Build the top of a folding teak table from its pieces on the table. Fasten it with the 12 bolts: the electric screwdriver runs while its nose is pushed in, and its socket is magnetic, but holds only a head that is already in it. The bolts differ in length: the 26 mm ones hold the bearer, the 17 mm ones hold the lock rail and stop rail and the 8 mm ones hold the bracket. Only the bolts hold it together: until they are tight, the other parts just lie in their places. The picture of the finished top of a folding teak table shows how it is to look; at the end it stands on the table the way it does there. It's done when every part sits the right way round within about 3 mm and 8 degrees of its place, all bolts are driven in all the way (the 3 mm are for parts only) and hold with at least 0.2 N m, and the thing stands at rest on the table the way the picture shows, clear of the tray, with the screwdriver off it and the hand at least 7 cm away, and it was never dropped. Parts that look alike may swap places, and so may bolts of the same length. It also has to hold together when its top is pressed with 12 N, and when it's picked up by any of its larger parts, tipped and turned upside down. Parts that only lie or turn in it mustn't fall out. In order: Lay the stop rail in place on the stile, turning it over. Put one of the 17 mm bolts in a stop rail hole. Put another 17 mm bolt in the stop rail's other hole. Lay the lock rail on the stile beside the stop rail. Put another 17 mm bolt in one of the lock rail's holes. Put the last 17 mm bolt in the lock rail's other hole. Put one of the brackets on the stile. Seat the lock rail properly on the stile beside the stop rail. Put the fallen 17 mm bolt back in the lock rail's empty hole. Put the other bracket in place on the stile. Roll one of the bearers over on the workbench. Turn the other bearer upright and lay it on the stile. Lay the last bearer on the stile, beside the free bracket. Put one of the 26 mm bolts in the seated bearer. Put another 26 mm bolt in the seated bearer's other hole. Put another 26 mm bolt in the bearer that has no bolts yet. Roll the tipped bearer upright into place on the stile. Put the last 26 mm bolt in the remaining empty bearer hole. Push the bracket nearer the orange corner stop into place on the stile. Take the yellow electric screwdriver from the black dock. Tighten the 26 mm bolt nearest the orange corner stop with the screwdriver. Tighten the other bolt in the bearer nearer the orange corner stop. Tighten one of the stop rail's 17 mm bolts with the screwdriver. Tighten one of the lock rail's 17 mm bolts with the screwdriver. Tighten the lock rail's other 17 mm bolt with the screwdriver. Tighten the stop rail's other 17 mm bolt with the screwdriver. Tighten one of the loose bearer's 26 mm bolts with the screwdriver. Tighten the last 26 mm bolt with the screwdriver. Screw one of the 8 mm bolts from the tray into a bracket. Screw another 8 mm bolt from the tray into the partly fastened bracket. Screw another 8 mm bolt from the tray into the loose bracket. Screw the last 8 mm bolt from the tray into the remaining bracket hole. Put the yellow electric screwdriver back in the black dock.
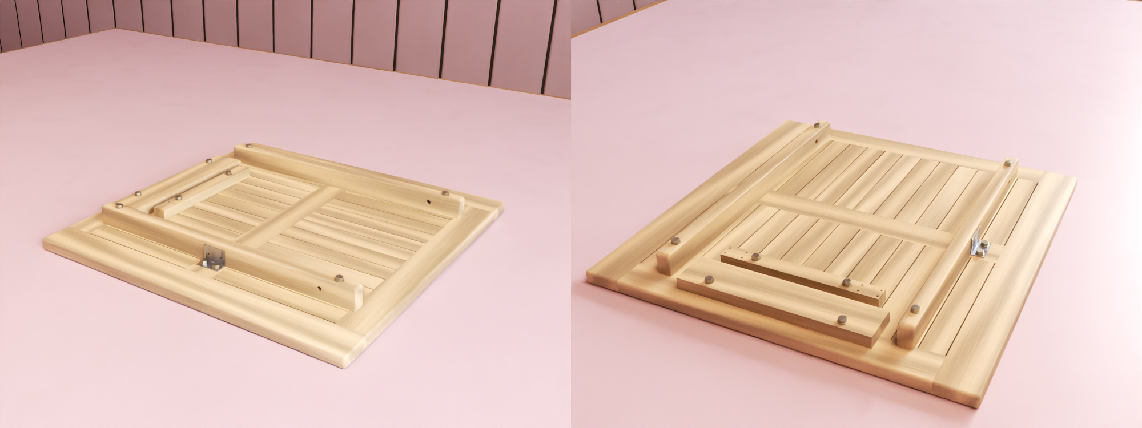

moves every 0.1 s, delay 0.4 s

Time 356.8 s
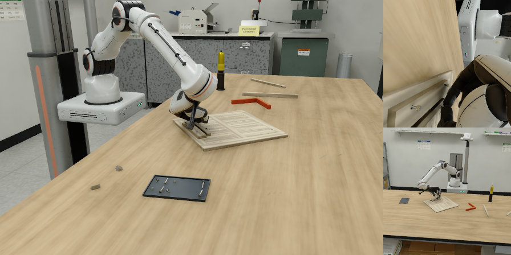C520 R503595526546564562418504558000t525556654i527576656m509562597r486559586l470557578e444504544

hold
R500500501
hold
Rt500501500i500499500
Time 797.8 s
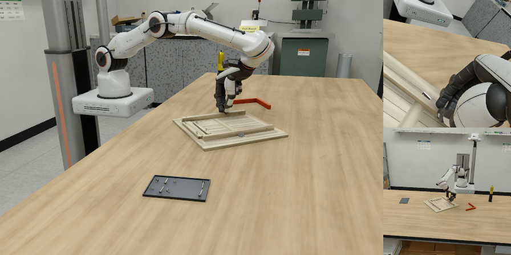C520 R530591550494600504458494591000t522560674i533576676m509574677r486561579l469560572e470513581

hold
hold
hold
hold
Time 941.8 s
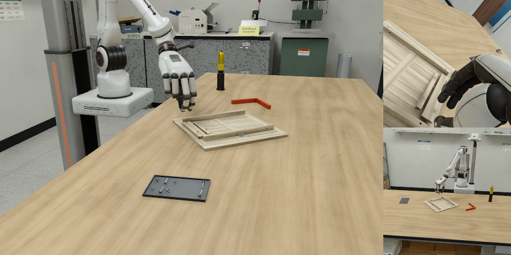C520 R490580528503600495538494408024t521544676i534589678m509589678r486558594l470556584e410462623

hold
hold
hold
hold
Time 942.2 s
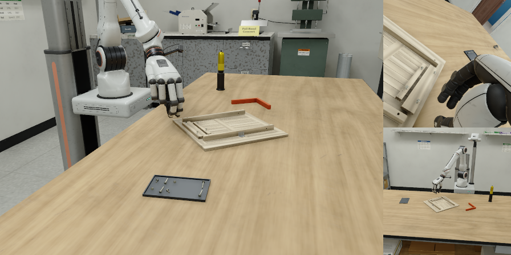C520 R479584521503600495538494408024t521544676i534589678m509589678r486558594l470556584e410462622

hold
hold
hold
hold
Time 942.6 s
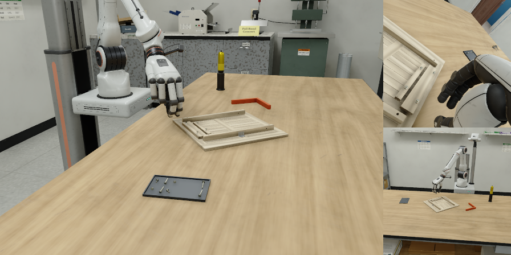C520 R479583521503600494538494408024t521544676i534589678m509589678r486558594l470556584e410462622

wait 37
R500494500
R500481500
R500474500
R500484501
R500496501
hold
hold
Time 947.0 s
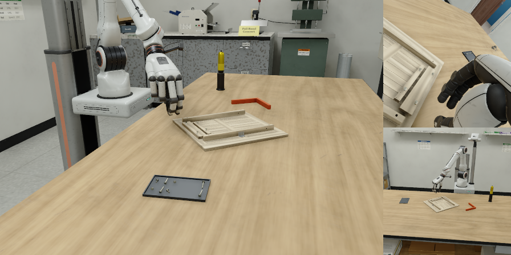C520 R479580521503600494538494408024t521544676i534589678m509589678r486558594l470556584e409462624

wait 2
B500495500
B500484500
B500470500
B500458500
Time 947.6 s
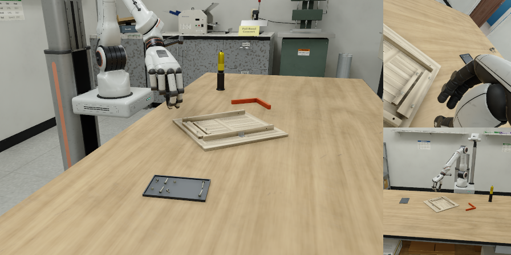C520 R479576521503600494538494408024t521544676i534589678m509589678r486558594l470556584e407462626

B500449500
B500443500
B501439500
B501440501
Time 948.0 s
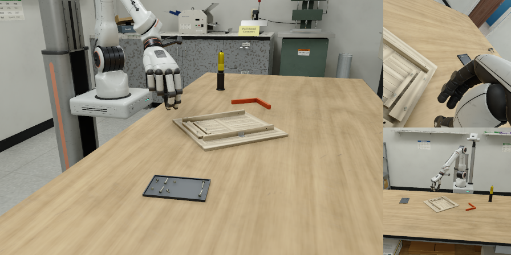C520 R477575515502600494538493408024t521544676i534589678m509589678r486558594l470556584e405462619

B500443501
B500448500
B500457500
B500469500
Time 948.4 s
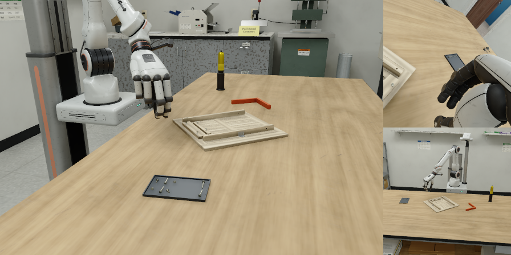C520 R470576491503600494538494408024t521544676i534589678m509589678r486558594l470556584e398462596

B500482500
hold
hold
hold
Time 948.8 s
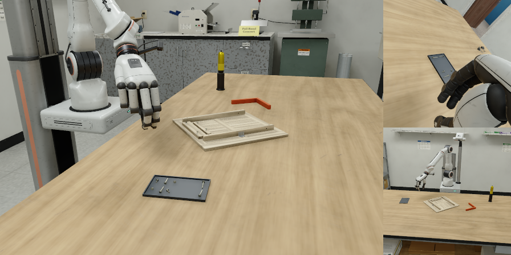C520 R463576469503600495538494408024t521544676i534589678m509589678r486558594l470556584e392462574

hold
hold
hold
hold
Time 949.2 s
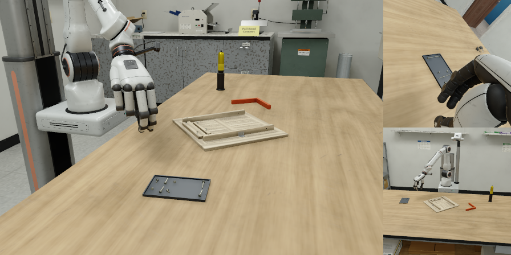C520 R462576466503600495538494408024t521544676i534589678m509589678r486558594l470556584e390462570

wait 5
Rt500494502i500509503m500496497
Rt500476504i497528505m498480480
Rt500456502i496541503m499471453
Rt500451498i492544497m500478438
Rt501463495i493533494m502495454
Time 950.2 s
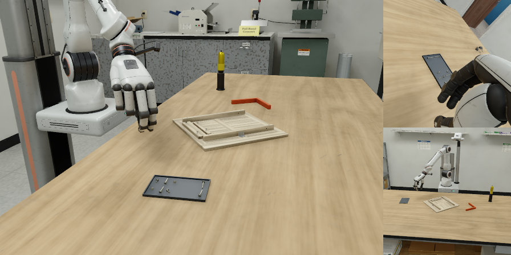C520 R462576465503600494538494408024t521544677i534589678m509589678r486558594l470556584e390462570

Ri492518495m501502476
Rm501502492
hold
Rt500499500m500500498
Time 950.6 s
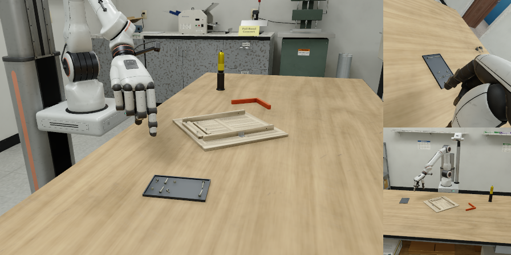C520 R462576465503600494538494408080t521496678i528637680m508559620r486558594l470556584e390462570

hold
R500500500t500508502i500491502
R501500497501499502500t500514502i500485502
R504499493501498504500t500515501i500484501
R507499487503496507500i500488500
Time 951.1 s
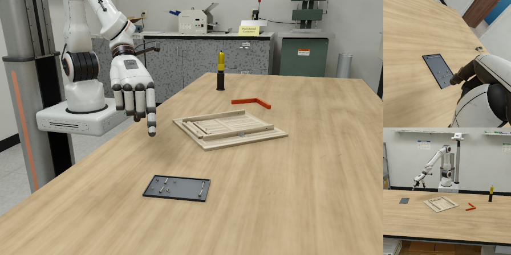C520 R462576465503600494538494408100t522484675i522648676m509562606r486558594l470556584e390462570

R508501483504494510500i500489500
R510502478506491511500i500488500
R512503476507490511500t500501498i500489500
R512504475508488510500t500507499i500489497
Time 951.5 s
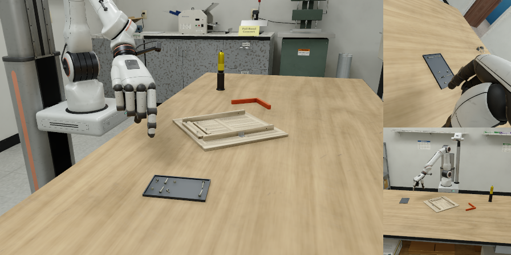C520 R463576464501600495539495408085t522493677i522636678m509562605r486558594l470556584e392462568

R510505477508487508500t500512500i500488489
R509505477508486505500t500512500i501488483
R509505477508485503500t500512500i502489482
R509505478507484501500t500511496i502490489
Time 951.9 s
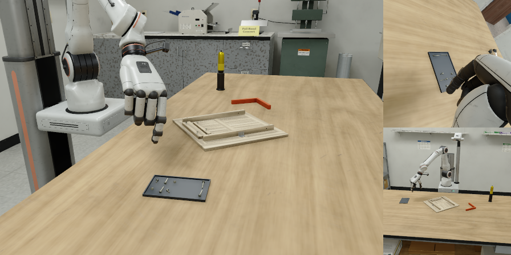C520 R467577455484599504550512414068t522501677i522619678m509562605r486558594l470556584e401465554

R508505479507484499500t499511490i501490495
R507505481506484497500t501511482i501490499
R506506481506483496500t501510482i501488500
R505506482505483494500t502511487i501489500
